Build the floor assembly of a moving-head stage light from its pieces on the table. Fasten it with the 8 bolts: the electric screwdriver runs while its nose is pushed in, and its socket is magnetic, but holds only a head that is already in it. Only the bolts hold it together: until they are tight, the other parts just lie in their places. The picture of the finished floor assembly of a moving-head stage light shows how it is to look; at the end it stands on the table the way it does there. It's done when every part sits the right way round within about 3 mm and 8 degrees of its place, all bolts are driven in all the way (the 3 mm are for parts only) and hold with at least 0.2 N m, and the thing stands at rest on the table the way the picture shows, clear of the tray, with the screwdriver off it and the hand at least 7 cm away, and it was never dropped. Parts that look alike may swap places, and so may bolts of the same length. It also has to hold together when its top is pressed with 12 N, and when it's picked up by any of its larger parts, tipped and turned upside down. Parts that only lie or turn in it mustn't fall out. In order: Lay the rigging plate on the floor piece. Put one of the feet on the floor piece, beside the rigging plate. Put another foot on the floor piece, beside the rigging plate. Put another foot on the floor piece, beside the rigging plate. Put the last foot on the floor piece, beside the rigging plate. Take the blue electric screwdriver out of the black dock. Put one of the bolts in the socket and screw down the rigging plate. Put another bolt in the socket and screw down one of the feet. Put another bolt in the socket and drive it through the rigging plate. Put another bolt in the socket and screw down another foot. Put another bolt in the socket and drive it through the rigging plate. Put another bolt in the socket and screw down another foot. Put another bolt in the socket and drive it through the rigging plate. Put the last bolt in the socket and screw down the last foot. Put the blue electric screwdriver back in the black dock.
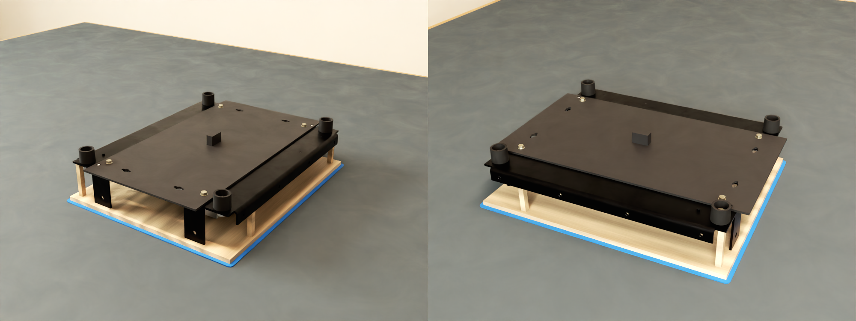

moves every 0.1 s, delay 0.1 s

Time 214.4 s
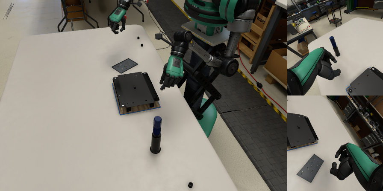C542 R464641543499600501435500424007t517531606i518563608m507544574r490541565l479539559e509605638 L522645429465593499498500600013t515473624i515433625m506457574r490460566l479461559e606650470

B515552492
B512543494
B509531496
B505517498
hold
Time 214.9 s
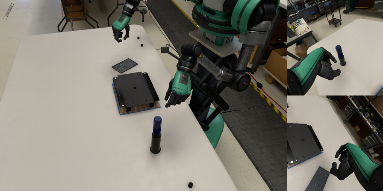C542 R470641522499600501433500425007t517531606i518563608m507544574r490541565l479539559e516605620 L525645406464593501500499600013t515473624i515433625m506457574r490460566l479461559e610650451

hold
hold
hold
hold
hold
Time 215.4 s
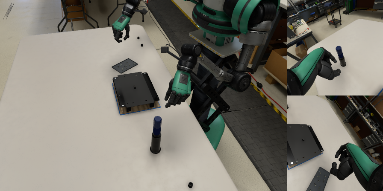C542 R470641523499600501433500425007t517531606i518563608m507544574r490541565l479539559e516605620 L525645407464593500500500600013t515473624i515433625m506457574r490460566l479461559e610650450

hold
hold
hold
hold
hold
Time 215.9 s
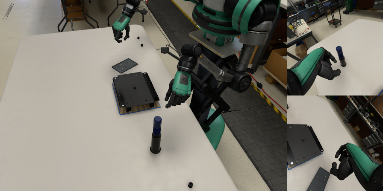C542 R470641523499600500433500425007t517531606i518563608m507544574r490541565l479539559e516605620 L525645408465593500500500600013t515473624i515433625m506457574r490460566l479461559e610650451

hold
hold
hold
hold
hold
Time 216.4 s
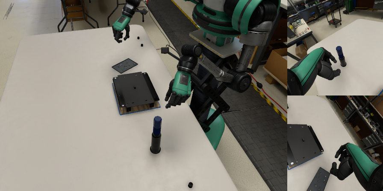C542 R470641523499600501433500425007t517531606i518563608m507544574r490541565l479539559e516605620 L525645408464593500500500600013t515473624i515433625m506457574r490460566l479461559e610650451

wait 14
L501500499t500504500i500497500
L503503496498499499500
L505507491495498497500t500503500
L508513484491496494500
L512517477487495493500
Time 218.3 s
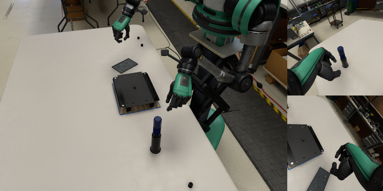C542 R470641523499600500433500425007t517531606i518563608m507544574r490541565l479539559e516605620 L527648404469595493497507600018t515477624i515430625m506457574r490460566l479461559e612650449

L515523471485493492500
L517527466484491492500
L519528463486491495500e519497492
L521529461490491498500
L523529458496491502500
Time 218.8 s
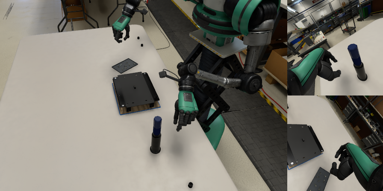C542 R470641523499600500433500425007t517531606i518563608m507544574r490541565l479539559e516605620 L538663383483592466484532593018t515477624i515430625m506457574r490460566l479461559e622649446

L524529457502491505500
L524528456507491507500
L523527456510492509500e505496493
L522528456512492510500
L522528458513493510500
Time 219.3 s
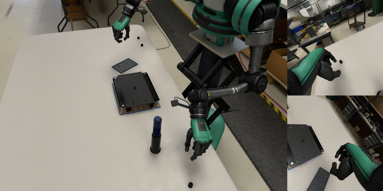C542 R470641523499600500433500425007t517531606i518563608m507544574r490541565l479539559e516605620 L550678360474594477467514593018t515477624i515430625m506457574r490460566l479461559e625647444

L520528463511495509500
L517525470509496507500
L511520481506497504500
L505514491
L501508498
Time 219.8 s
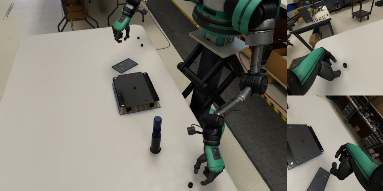C542 R470641523499600501433500425007t517531606i518563608m507544574r490541565l479539559e516605620 L556689350467593486461500592018t515477624i515430625m506457574r490460566l479461559e623646440

L500502500
hold
hold
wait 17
L497501499
L493502497
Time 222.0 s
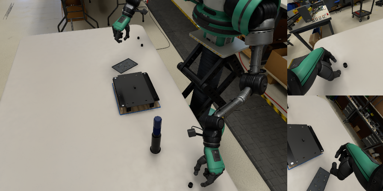C542 R470641523499600501433500425007t517531606i518563608m507544574r490541565l479539559e516605620 L556689350467593486461501592018t515477624i515430625m506457574r490460566l479461559e623646440

L487505495e489497492
L482509492
L482511493
L489511497501500501500
L497508500
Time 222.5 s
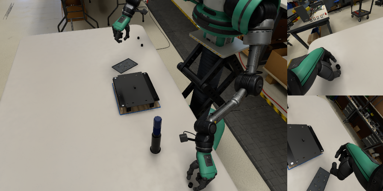C542 R469642523499600501433500425007t517531606i518563608m507544574r490541565l479539559e516605620 L548694347467593487461499592018t515477624i515430625m506457574r490460566l479461559e616644437

hold
L500500500
L500500500t500497500i500503500
Lt500495500i500505500
Lt500495500i500505500
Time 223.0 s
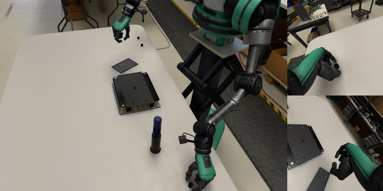C542 R470641523499600501433500425007t517531606i518563608m507544574r490541565l479539559e516605620 L548695347467593487461499592013t515473624i515433626m506457574r490460566l479461559e615644437

Lt500495500i500505500
Lt500496500i500505500
Lt500496500i501505500
Lt500496500i501506500
Lt500496500i501506500
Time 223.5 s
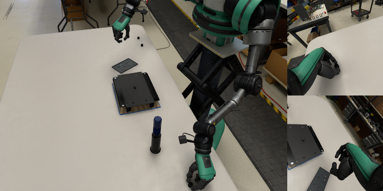C542 R470641523499600501433500425007t517531606i518563608m507544574r490541565l479539559e516605620 L548695347467593487461499592005t515469625i516439626m506457574r490460566l479461559e615644437

Lt500498499i500503499
Lt501494498i501507497m500500498r500500498l500500498
Lt501493498m500500497r500500497l501500497
Lt501491498i501508498
Li501507498m500500497r500500497l501499497
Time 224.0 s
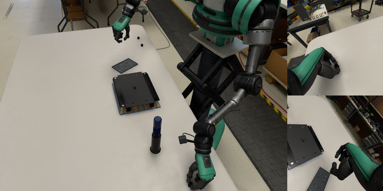C542 R470641523499600501433500425007t517531606i518563608m507544574r490541565l479539559e516605620 L548695347467593487461499592004t515468624i516440626m507457571r490460563l479461557e615644437

Lm500500497r500500497
Lt500493498m500500497l500500498
Lm500500497r500500497l500500498
Lm500500497
Lm500500497r500499498l500499498
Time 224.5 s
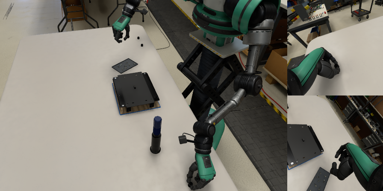C542 R470641523499600501433500425007t517531606i518563608m507544574r490541565l479539559e516605620 L548695347467593487461499592004t515468624i516441625m507456567r490460559l479460553e615644437

Lt501492498
Lm500499498r499499499
Lr499499499
hold
Lr500499499
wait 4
L500496500
L500489501
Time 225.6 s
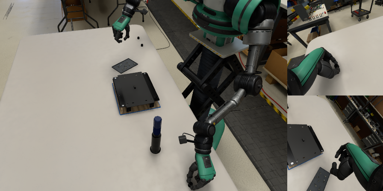C542 R470641523499600501433500425007t517531606i518563608m507544574r490541565l479539559e516605620 L548694347467593487461499592005t515468624i516441625m507455565r490458558l479459552e616644437

L500481509500501500500t502492498
L499474521
L498471534500502500500
L497469543500503500500t501492498
L494472550500504499500e516507517
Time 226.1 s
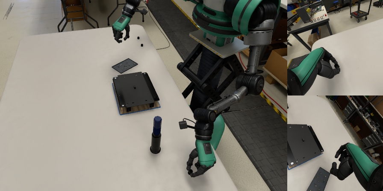C542 R470641523499600501433500425007t517531606i518563608m507544574r490541565l479539559e516605620 L547680362466593487464500593005t516468624i516441625m507455565r490458558l479459552e621647442

L490476552500505499500
L484480552501505500500
L478484551501505500500
L474486550501506500500t500492498
L471489549500506500500e489504511
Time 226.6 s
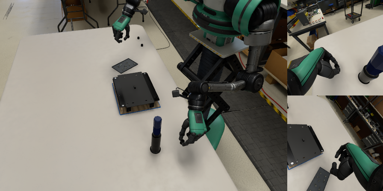C542 R470642523499600501433500425007t517531606i518563608m507544574r490541565l479539559e516605620 L538671385465593490472500596005t516468624i516441625m507455565r490458558l479459552e622650451

L470491548500506500500
L469492548501506500500
L469492547501506500500
L468492546500506500500e481499500
L466494545500506500500e480497494
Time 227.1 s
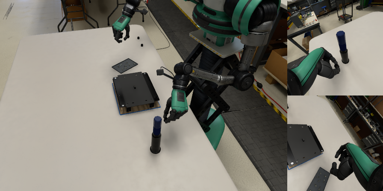C542 R470642523499600501433500425007t517531606i518563608m507544574r490541565l479539559e516605620 L522667410464593493482500598005t515468624i516441625m507455565r490458558l479459552e613652456

L465496544501506500500t501492498e476495491
L462498544501505500500e471492488
L460501543500505500500e468491492
L457506538500505500500
L454511532501504500500
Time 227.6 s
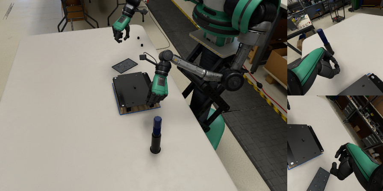C542 R470641523499600501433500425007t517531606i518563608m507544574r490541565l479539559e516605620 L502667432464593496491501600005t515468624i516441625m507455565r490458558l479459552e598648453

L455515526501503500500
L459517521501503501500
L470517515e478490504
L483515508500502501500e487492495
L493511502
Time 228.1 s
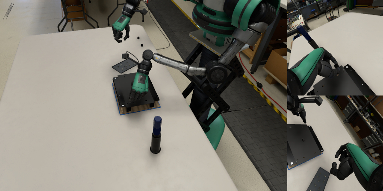C542 R469642523499600501433500425007t517531606i518563608m507544574r490541565l479539559e516605620 L483676442464593498495500600005t515468624i516441625m507455565r490458558l479459552e584643457

hold
hold
L501500500
hold
hold
L500500500
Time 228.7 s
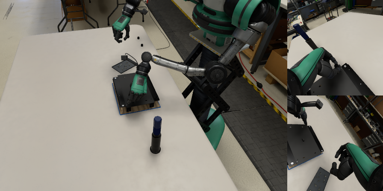C542 R470641523499600501433500425007t517531606i518563608m507544574r490541565l479539559e516605620 L483676442464593499496500600005t515468624i516441625m507455565r490458558l479459552e584643457

hold
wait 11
Lt502492498
hold
hold
Lt501492498
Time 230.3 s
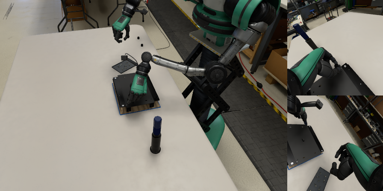C542 R470641523499600501433500425007t517531606i518563608m507544574r490541565l479539559e516605620 L483676442464593499496500600005t516468624i516441625m507455565r490458558l479459552e584643457

Lt500492498
hold
hold
hold
hold
